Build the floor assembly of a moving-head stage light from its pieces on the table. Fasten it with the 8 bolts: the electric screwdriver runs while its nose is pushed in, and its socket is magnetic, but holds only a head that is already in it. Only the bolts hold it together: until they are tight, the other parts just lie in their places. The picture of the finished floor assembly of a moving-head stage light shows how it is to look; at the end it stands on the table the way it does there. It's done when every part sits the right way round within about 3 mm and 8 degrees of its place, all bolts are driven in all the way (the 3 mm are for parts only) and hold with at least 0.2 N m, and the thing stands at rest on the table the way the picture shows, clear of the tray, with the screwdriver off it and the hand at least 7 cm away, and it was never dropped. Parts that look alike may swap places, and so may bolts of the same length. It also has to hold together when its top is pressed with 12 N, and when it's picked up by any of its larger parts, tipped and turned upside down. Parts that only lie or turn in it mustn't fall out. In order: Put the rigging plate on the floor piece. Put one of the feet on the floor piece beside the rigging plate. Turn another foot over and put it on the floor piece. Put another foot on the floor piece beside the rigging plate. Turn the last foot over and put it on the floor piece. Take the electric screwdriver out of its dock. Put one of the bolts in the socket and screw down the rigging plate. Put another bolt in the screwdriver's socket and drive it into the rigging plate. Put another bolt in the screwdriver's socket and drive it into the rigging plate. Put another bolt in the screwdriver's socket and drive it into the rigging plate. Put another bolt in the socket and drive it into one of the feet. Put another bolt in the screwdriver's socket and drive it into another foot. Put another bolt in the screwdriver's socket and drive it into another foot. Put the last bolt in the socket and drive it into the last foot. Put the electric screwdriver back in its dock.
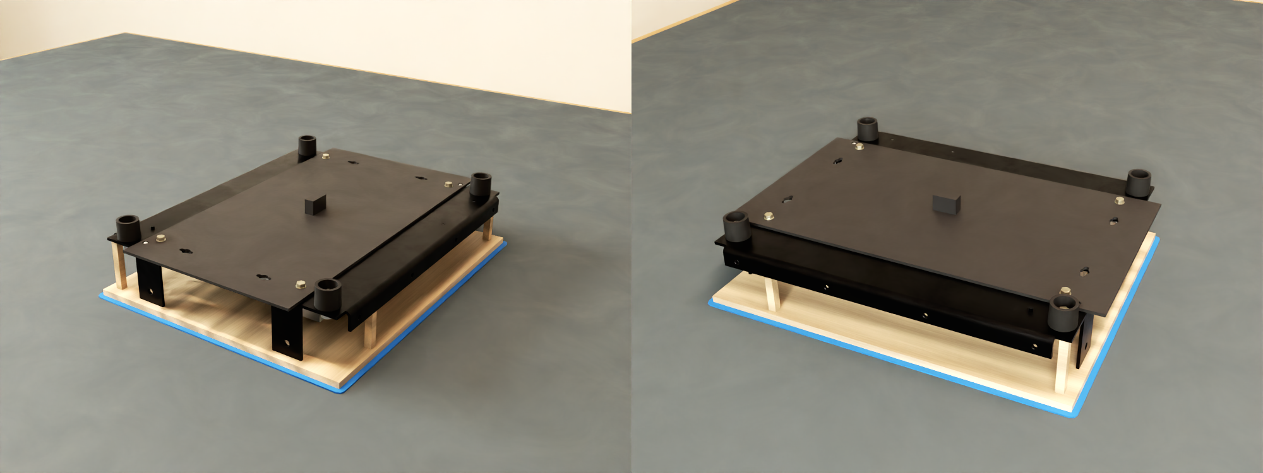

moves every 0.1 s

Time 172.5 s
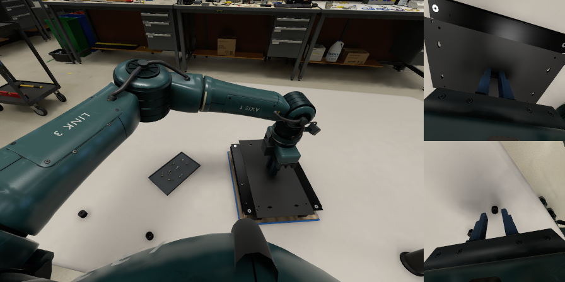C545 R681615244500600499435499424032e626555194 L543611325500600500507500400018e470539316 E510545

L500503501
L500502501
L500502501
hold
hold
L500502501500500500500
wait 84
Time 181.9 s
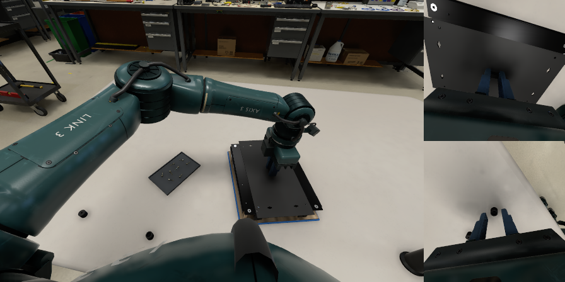C545 R682617245500600499435499424032e628554195 L545611326500600499507499400018e472538316 E510545

R499511500
R500508500
R500504501
hold
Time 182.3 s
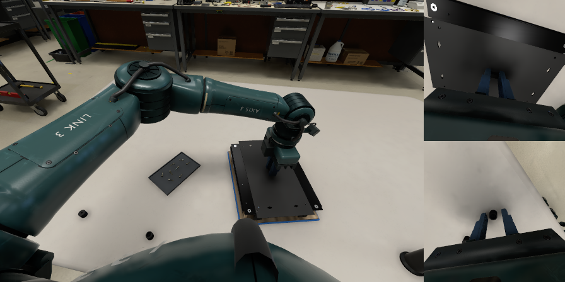C545 R682622245500600499435499424032e628555195 L545611326500600499507499400018e472538316 E510545

hold
R500500500500500500477
hold
hold
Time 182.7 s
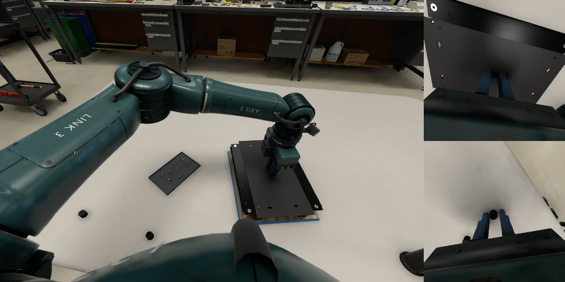C545 R682622245500600499435499424018e628555195 L545611326500600499507499400018e472538316 E510545

hold
hold
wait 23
L500504501500500500515
R500495500500499500500
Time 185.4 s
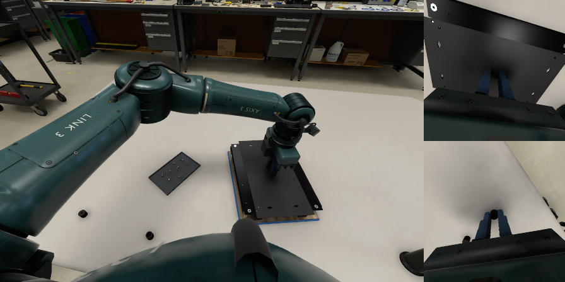C545 R682622245500600499435499424016e628555195 L545611326500600500507499400021e472538316 E510545

R500487501
R497474503500495500500
R493463504500491500500e498500496
R486458507500488500500 L500498498
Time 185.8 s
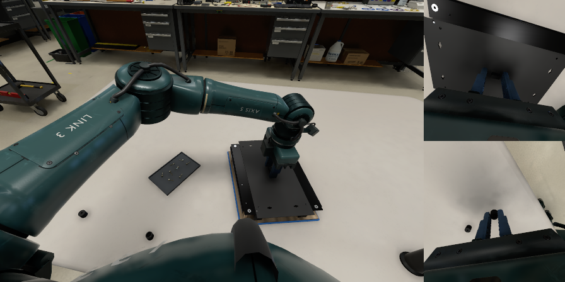C545 R679612245500600499441500419016e626555193 L543612326500600500507500400032e471539316 E510545

R480458510500486501500 L500491498
R474459511499484501500e499499498 L499483500
R471461512500482500500e500495498 L495479501
R469464513500481500500e501486497 L486477500500499500500
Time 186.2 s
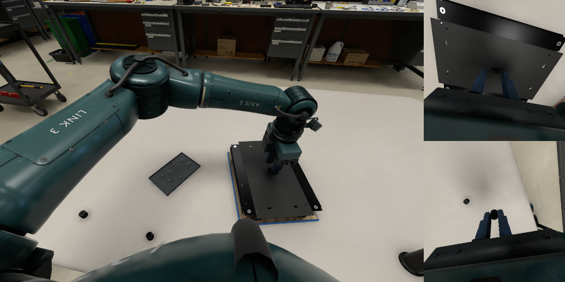C545 R670596249501600500459500409016e625554191 L543608326500600500507500400033e469536316 E510545

R467467515499481501500e503480499 L475475500
R465470518500480501500e504479501 L468477501500499500500
R463473519500479501500e503481503 L465481501499498500500
R462475519500478501500e504482505 L463483500499498500500
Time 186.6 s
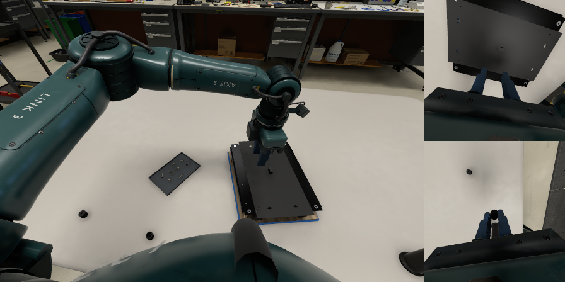C545 R653580257501600499492499400016e626546191 L530596326501600500509499400033e455529319 E510545

R462478519500478500500 L463486500500498500500
R461482518500477500500 L462488500500498501500
R460482519500477501500 L462487501500498501500
R458485519500476501500 L460489502499498500500
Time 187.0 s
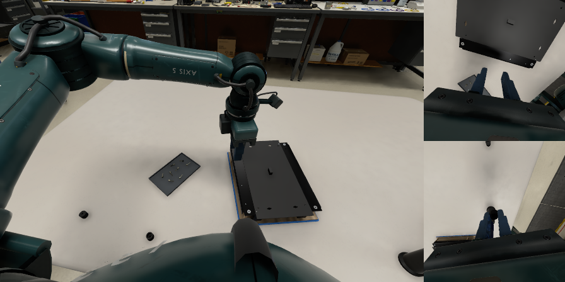C545 R639570270501600500527499404016e632540200 L515589330501600500513500401033e441523323 E510545

R457487520500476501500 L461491503499498500500
R456488520500476501500 L461492502500498501500
R455489519500477500500 L462492500500498501500e465493489
R456492520500477500500 L461492500500498500500
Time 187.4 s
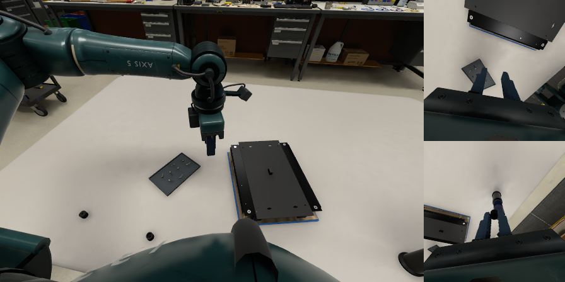C545 R619564279501600500560499420016e635538212 L498585330501600500516500401033e424521319 E510545

R458495520500477501500 L461492501499498500500
R458499520500477501500 L461494502499498501500
R457503520500478500500 L461497502500498501500
R457508520500478500500e499490538 L460498502500497501500
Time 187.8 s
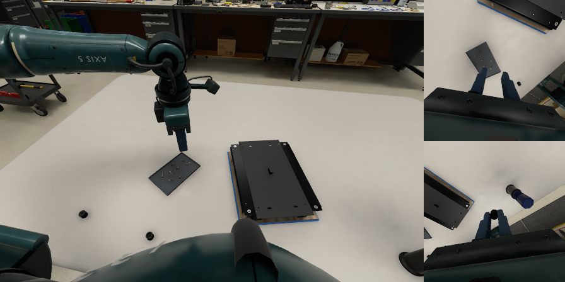C545 R600565283501600500582499442016e634536224 L480584328501600499518499402033e405523309 E510545

R457513519500478501500 L460496502
R461518518501479501500 L461496502500498500500
R465523518501480500500 L461499502500498500500
R469529517500481500500 L460500502500498500500
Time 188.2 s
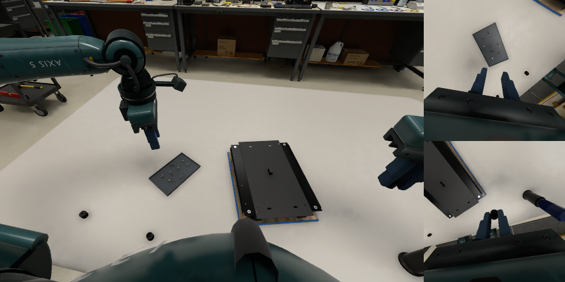C545 R583571296501600500597499476016e634532245 L463581332501600500522500403033e393524302 E510545

R472537515500482501500e492506528 L459501501
R477543511501483501500 L459503501500498501500
R482545508501484500500 L459507501
R487545506500486500500 L464511501
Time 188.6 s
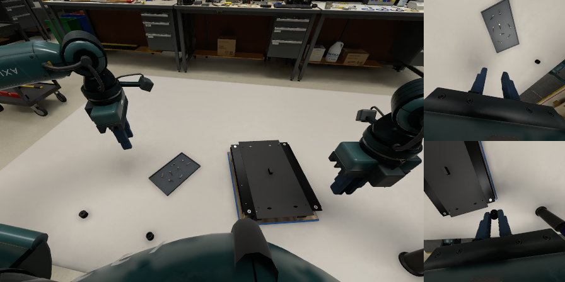C545 R571589298501600500600499499016e628539252 L444584329500600500524500403033e380531287 E510545

R492543504500488500500 L471515501500499500500
R496535502501492500500 L481515501
R499525500501496500500 L491512500
R500515500500498501500 L497508499
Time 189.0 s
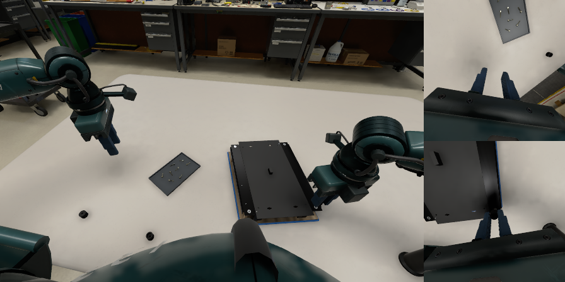C545 R570605303501600500599499516016e629543259 L435588333501600500526500403033e378532284 E510545

hold
L500500500500499500500
hold
hold
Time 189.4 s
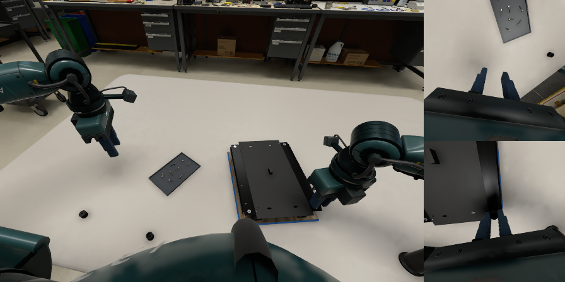C545 R570606303500600500599500517016e629544259 L435589333500600500526500404033e378533283 E510545

hold
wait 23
R501502499
R502504499501500499500
R503505499
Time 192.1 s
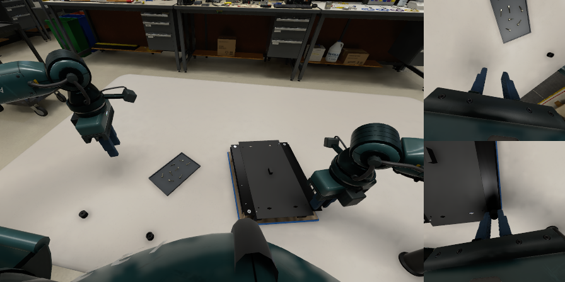C545 R570607303501600501599499517016e630544258 L435589333500600500526500404033e378532283 E510545

R502506499
R501507499
R500506500
hold
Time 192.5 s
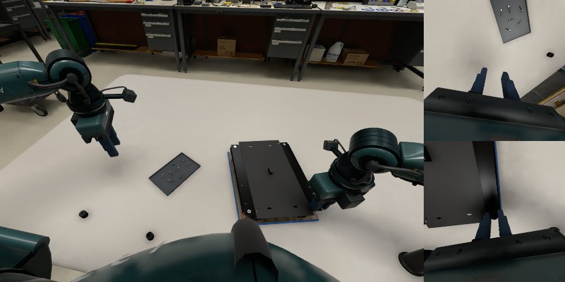C545 R569612299501600501599499517016e628547255 L433591329500600500527500404033e376535280 E510545

R500500500
hold
hold
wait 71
R499500500
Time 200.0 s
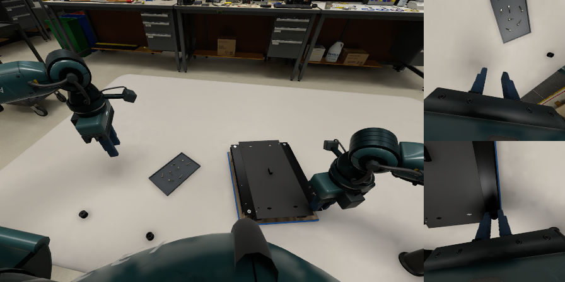C545 R571609302501600501599499517016e630545258 L435589333500600500526500404033e378532283 E510545

hold
hold
R500501500
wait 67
R500501500500500500515
R500501500500500500512
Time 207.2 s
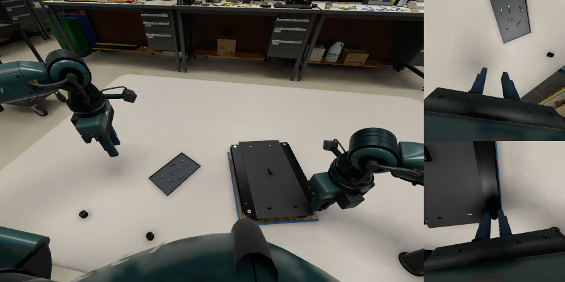C545 R570609302501600501599499517021e630545258 L435589333500600500526500404033e378532284 E510545

hold
hold
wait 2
R500498500
R501492499
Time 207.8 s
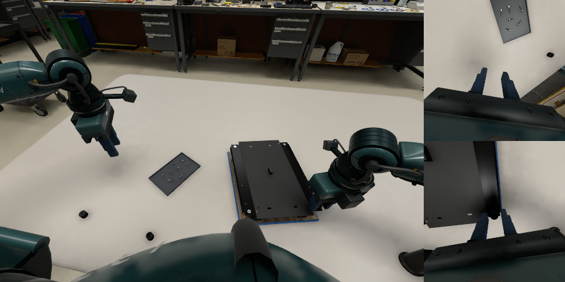C545 R570609302501600501599499517028e630545258 L435589333500600500526500404033e378532283 E510545

R502484499
R508475499500502500500
R515470498500504500500
R527473493500505500500
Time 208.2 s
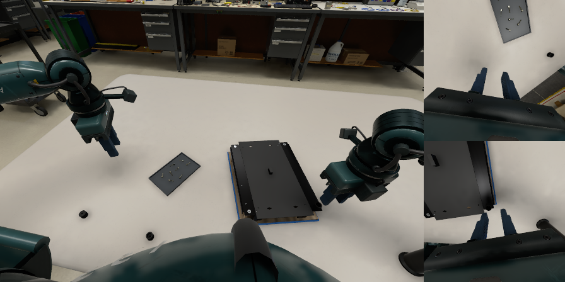C545 R574599302501600501599499514028e632541254 L435589333500600500526500404033e378532283 E510545

R538478490500506500500
R544484491499508500500
R545487492499508500504
R545488490500508500500
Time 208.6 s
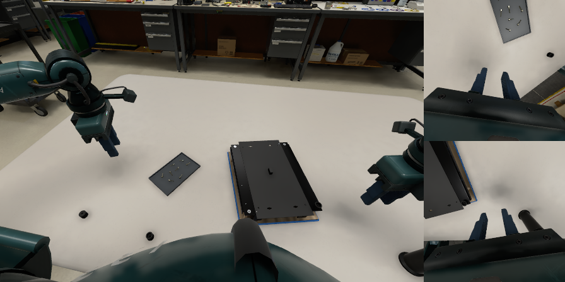C545 R595590297500600501600500501032e636538237 L435589333501600500526500404033e378532283 E510545

R546489488500509500500
R546492490500510500500
R545496491500510499500
R545499491499510499500
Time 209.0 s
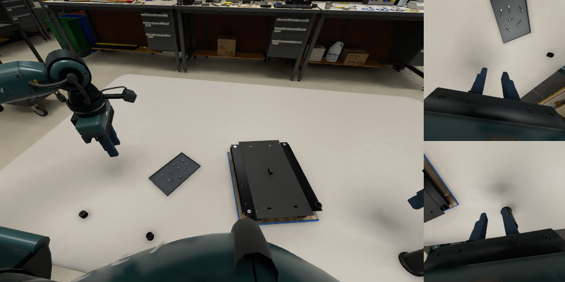C545 R615587292500600501599500486032e636538222 L435589333501600500526500404033e378532283 E510545

R546501491499510500500
R546502490500510500500
R546501489500511499500
R546501489500511499500
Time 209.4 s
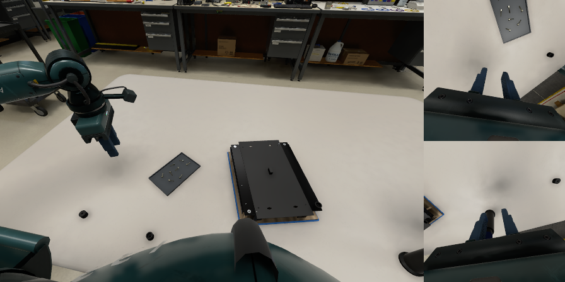C545 R636588288500600500595500470032e635537213 L435589333500600500526500404033e378532283 E510545

R544502489500510500500
R545505489500510500500
R545507489500510499500
R545509489500510499500
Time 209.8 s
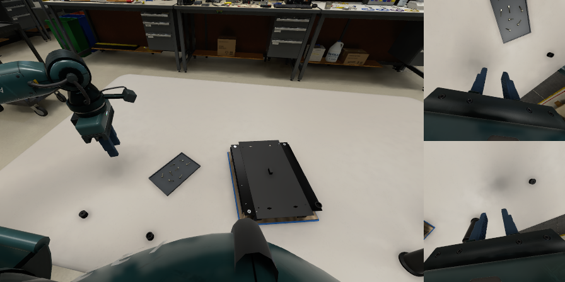C545 R656590282500600500590500456032e635537211 L435589333500600500526500404033e378532283 E510545

R543511489500510500500
R542515491500509500500
R542518492500509499500
R540522493500508499500
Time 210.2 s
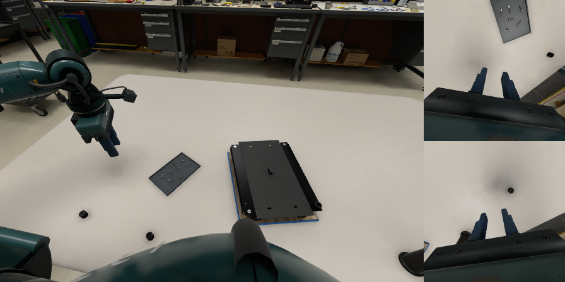C545 R675597278500600500582500443032e635537214 L435589333500600500526500404033e378532283 E510545

R537525493500507499500
R531530494500506499500
R523532495500505499500
R513526497500504499500
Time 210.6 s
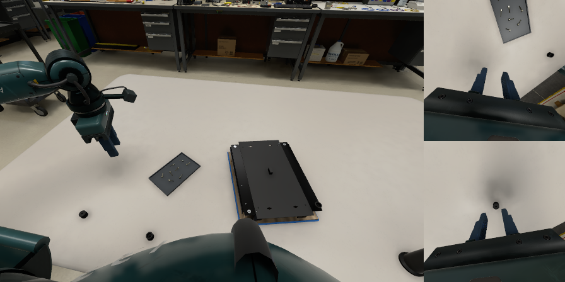C545 R687610275500600500577500436032e636540221 L435589333500600500526500404033e378532283 E510545

R506518499
R502509500
hold
hold
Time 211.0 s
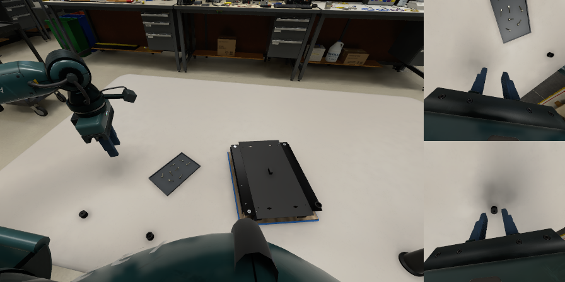C545 R688613275501600500576499436032e636541223 L435589333500600500526500404033e378532283 E510545

hold
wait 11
R500503499
R499508499500500501500
R499511499
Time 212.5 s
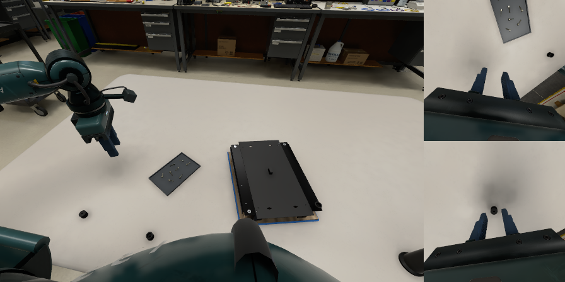C545 R687615275500600500577500436032e636541223 L435589333500600500526500404033e378532284 E510545

R499513500
R499512500
R500509500
R500506500
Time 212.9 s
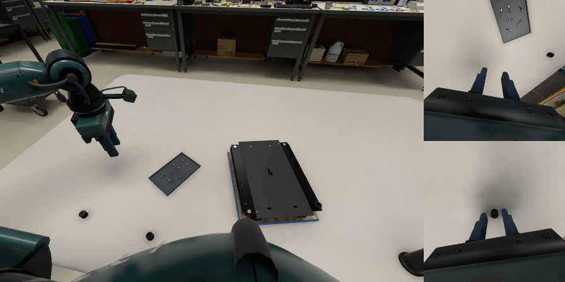C545 R687620275500600500576500436032e636542225 L435589333500600500526500404033e378532283 E510545

hold
hold
R500500500500500500476
hold
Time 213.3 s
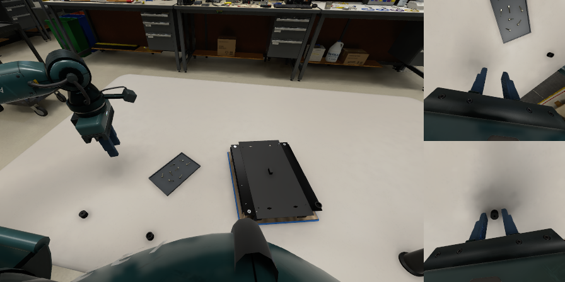C545 R687621275500600500576500436028e636542225 L435589333500600500526500404033e378532283 E510545

hold
hold
hold
hold
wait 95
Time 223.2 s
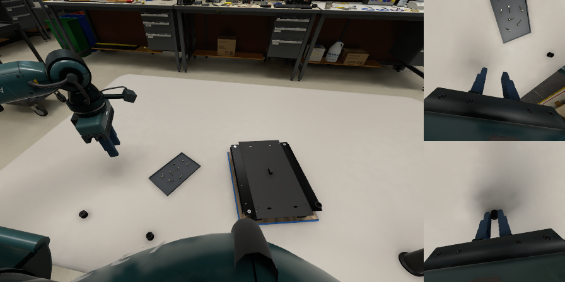C545 R687621275500600500576500436016e636542225 L435589333500600500526500404033e378532283 E510545

Re500505498
Le500500500
Re499505498
Le500497500
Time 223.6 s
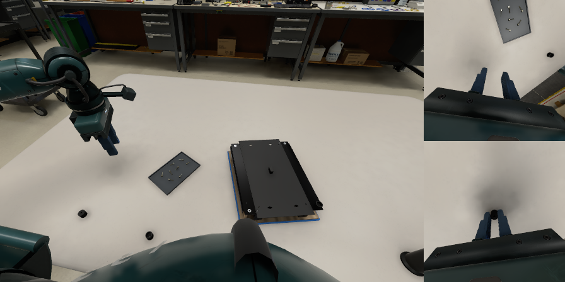C545 R685621271500600500576500435016e634544220 L433590329501600500526500403033e375534281 E510545

Re499507497
Le500497500
Re499508497
Le500496500
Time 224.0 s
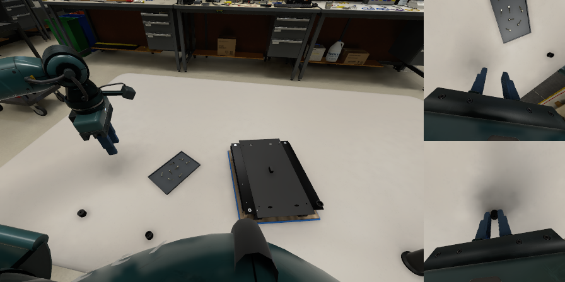C545 R685621270500600500576500435016e633545220 L433589329500600500526500403033e375533280 E510545

Re498510498
Re498511498 Le500496500
Re498511498
Re498510498
